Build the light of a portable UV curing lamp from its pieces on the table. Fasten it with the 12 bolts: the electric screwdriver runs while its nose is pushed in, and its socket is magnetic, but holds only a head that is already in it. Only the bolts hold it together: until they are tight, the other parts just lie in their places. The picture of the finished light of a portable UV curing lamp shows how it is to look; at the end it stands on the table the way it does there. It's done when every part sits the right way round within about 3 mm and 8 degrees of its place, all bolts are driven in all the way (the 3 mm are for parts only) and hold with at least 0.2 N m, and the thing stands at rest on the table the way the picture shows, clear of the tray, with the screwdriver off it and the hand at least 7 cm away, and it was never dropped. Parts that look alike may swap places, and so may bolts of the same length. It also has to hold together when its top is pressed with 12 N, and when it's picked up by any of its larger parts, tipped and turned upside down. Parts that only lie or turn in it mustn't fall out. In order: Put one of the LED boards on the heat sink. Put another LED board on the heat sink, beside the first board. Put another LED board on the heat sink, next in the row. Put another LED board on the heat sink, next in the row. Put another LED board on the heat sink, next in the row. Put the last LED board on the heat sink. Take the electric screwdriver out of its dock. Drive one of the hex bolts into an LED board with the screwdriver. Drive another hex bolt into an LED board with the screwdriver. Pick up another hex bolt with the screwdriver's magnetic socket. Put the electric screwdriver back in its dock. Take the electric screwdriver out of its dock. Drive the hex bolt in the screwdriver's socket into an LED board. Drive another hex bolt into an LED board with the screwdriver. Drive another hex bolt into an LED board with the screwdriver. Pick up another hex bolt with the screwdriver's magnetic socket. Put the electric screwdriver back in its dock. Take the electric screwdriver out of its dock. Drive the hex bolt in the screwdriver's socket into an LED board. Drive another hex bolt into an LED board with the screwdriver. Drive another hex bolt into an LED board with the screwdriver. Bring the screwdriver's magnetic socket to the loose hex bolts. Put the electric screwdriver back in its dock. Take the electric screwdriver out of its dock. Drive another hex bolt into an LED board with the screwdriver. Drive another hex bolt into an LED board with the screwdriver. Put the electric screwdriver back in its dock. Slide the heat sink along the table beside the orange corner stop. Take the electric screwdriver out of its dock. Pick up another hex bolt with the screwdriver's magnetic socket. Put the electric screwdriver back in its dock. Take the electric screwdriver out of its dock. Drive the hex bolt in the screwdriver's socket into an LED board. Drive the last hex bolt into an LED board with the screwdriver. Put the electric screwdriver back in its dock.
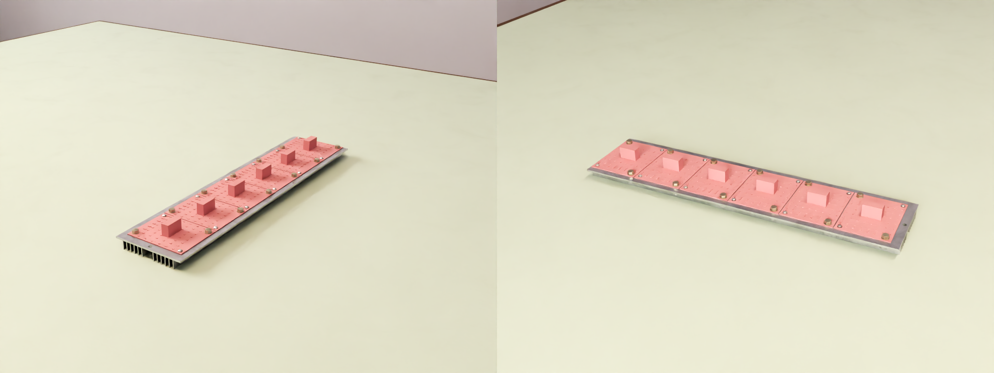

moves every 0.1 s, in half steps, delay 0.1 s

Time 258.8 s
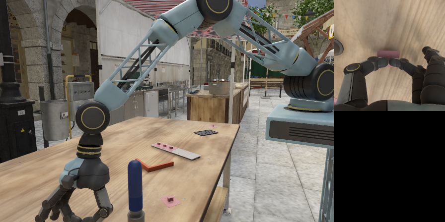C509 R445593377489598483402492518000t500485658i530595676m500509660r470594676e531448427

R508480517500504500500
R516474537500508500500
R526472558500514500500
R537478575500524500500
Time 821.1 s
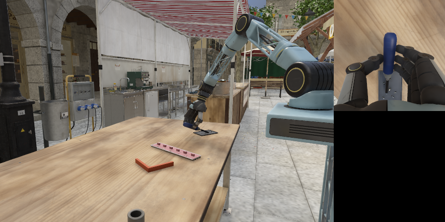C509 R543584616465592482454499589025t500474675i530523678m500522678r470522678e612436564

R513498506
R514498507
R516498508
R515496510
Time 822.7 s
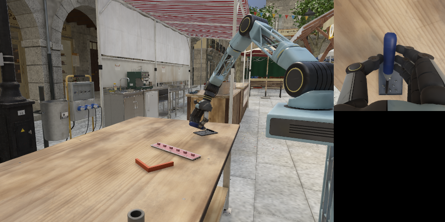C509 R554584622464592482454499589025t500474675i530523678m500522678r470522678e618437565

R509502504
R509502504i500486495
R509502504
R508504503t500525490
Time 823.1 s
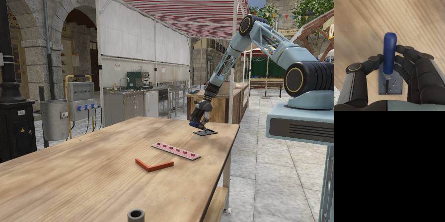C509 R554585622464592482454499589025t500474675i530523678m500522678r470522678e618437566

hold
hold
hold
hold
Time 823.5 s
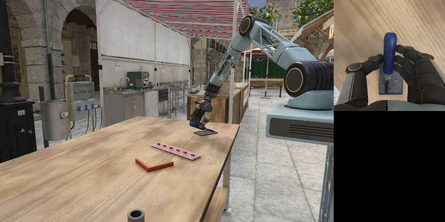C509 R555585622465592482454499589025t500474675i530523678m500522678r470522677e618437566

hold
hold
hold
Rr500487496
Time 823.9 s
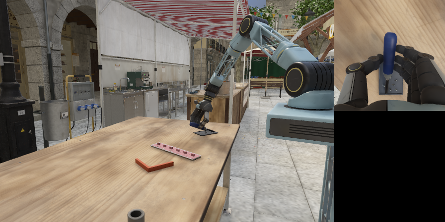C509 R555585622465592482454499589025t500474675i530523678m500522678r470522677e618437566

hold
hold
R503500502
R500496500m500487495
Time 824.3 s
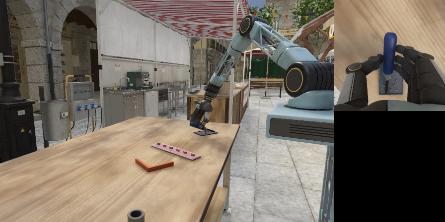C509 R555585622465592482454499589025t500474675i530523678m500522678r470522678e619437566

R494492498
R489488495
R482484491
R479482488r500486495
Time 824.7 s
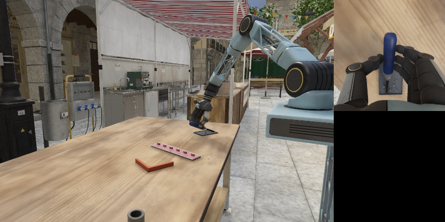C509 R553584622465592482454499589025t500474675i530523678m500522678r470522678e618436565

R484486492
R490492493
hold
hold
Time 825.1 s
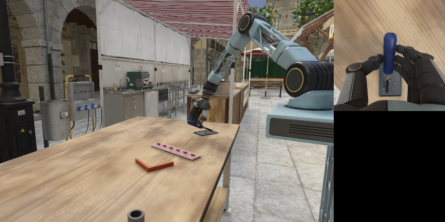C509 R550581620464592482454499589025t500474675i530523678m500522678r470522678e616434564

hold
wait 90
Rr500485494
hold
hold
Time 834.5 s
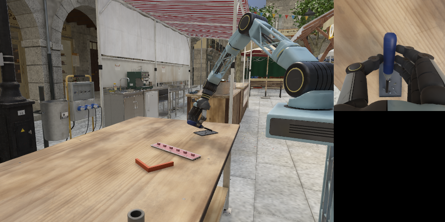C509 R550581620464592482454499589025t500474675i530523678m500522678r470522678e616434564

hold
Rr500486495
hold
hold
hold
hold
hold
hold
hold
hold
hold
hold
hold
hold
hold
hold
hold
hold
hold
hold
hold
hold
hold
hold
hold
hold
hold
hold
hold
hold
hold
hold
hold
hold
hold
hold
hold
hold
hold
hold
hold
hold
hold
hold
hold
hold
Ri500486495
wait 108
R500496500
R501494498
R498486492
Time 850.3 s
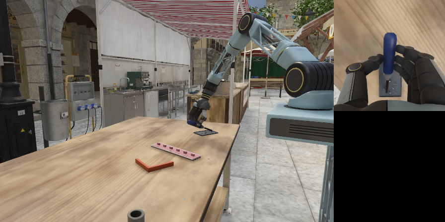C509 R550581620464592482454499589025t500474675i530523678m500522678r470522678e616434564

R492474483499498502500
R485458464497496505500
R482448443493492510500
R478446424490488515500
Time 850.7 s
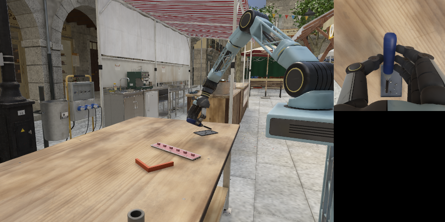C509 R548576616463591481453499588025t500474675i530523678m500522678r470522678e617430561

R474450409488484518500
R471458402485482523500
R472462400480480527500
R477466404477478528500
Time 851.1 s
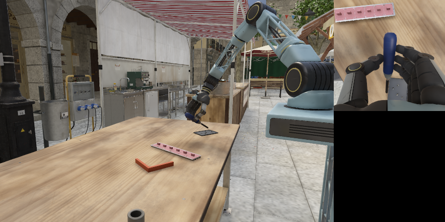C509 R542566597454583470444499583025t500474675i530523678m500522678r470522678e625424557

R478466406477476528500
R477468411475476527500
R479470419475476524500
R477474422473478523500
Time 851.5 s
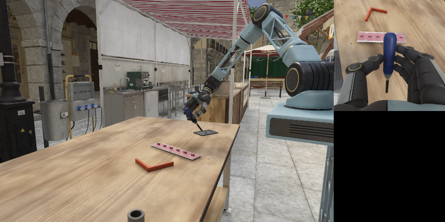C509 R537558576446567449431499572025t500474675i530523678m500522678r470522678e634427560

R473478420473478523500
R472482422473478523500
R475486426472478520500
R474490430471478519500
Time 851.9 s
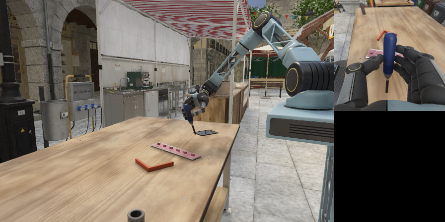C509 R531553559447547430420499560025t500474675i530523678m500522678r470522678e636436567

R472490434472478517500
R467492438470478516500
R462494437471478515500
R460500440472480513500
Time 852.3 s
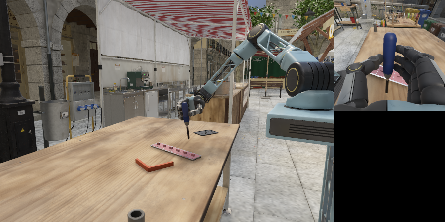C509 R526551544455524414412500547025t500474675i530523678m500522678r470522678e632450575

R461502446473482511500
R464512453477486509500
R470526459484490506500
R477530466491494503500
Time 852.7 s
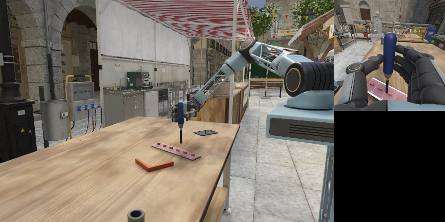C509 R518551532466504406406500534025t500474675i530523678m500522678r470522678e622467581

R485528476494496501500
R492518487
hold
R500500500
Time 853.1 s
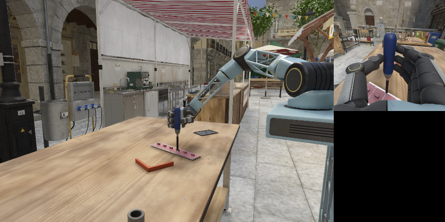C509 R514557527469499405405500531025t500474675i530523678m500522678r470522678e616476582

hold
hold
hold
R500498500499500502500
hold
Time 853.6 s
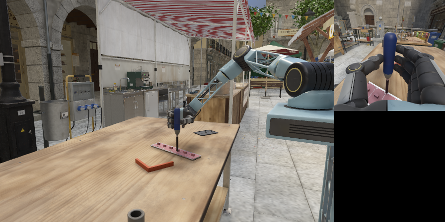C509 R514557527469499405405500531025t500474675i530523678m500522678r470522678e616476582

hold
hold
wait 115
R500500500i500485495
R500504500
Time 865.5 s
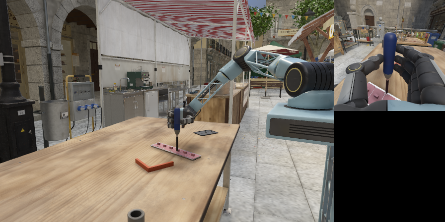C509 R514557527469498405405499531025t500474675i530523678m500522678r470522678e616477582

R502506501
R502506501
R500506500
R500506500
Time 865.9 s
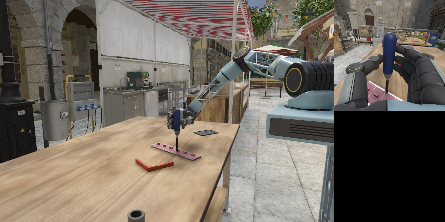C509 R514559527469498405405499531025t500474675i530523678m500522678r470522678e616478583

R501504498
R501504498
R501504498
R498504499
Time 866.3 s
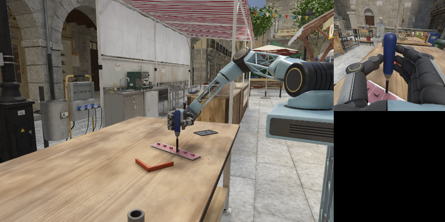C509 R514560527469498405405499531025t500474675i530523678m500522678r470522678e616479583

R498502499
R500502500
R500498500
hold
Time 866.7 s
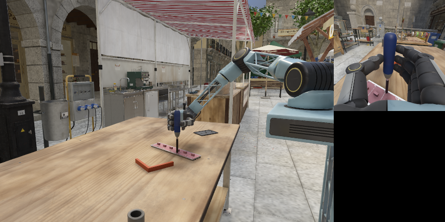C509 R514560527469498405405499531025t500474675i530523678m500522677r470522678e616479583

hold
hold
hold
hold
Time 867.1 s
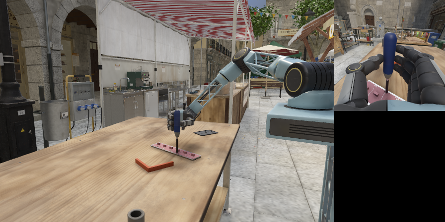C509 R514560527469498405405500531025t500474675i530523678m500522677r470522678e616479583

hold
hold
hold
hold
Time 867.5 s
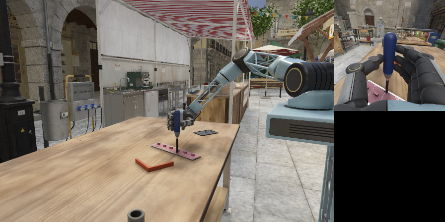C509 R514560527469498405405500531025t500474675i530523678m500522677r470522678e616479583

R501500498
R503504499
R502506501
R502506501
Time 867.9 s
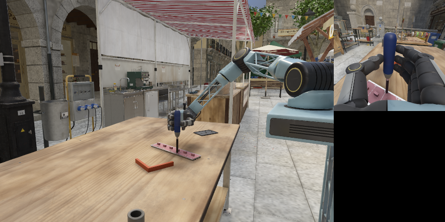C509 R514560527469498405405499531025t500474675i530522678m500522677r470522678e616479583

hold
R500504500
R500506500
hold
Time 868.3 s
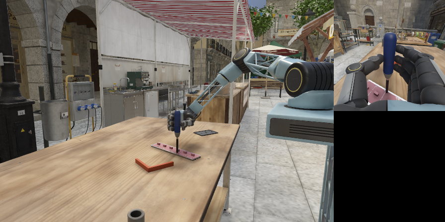C509 R514561527469498405405499531025t500474675i530523678m500522677r470522678e616480583

hold
hold
hold
hold
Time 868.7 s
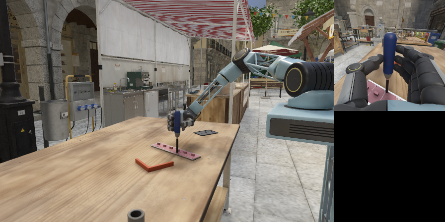C509 R514561527469498405405499531025t500474675i530523678m500522677r470522678e616480583

hold
R500506500
hold
hold
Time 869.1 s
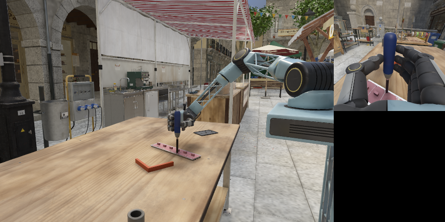C509 R514561527469498405405499531025t500474675i530523678m500522678r470522678e616480583

hold
hold
hold
hold
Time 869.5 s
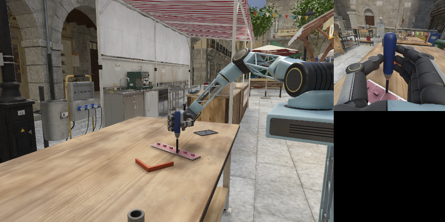C509 R514561527469498405405499531025t500474675i530523678m500522678r470522678e616480583

hold
R502506501
hold
hold
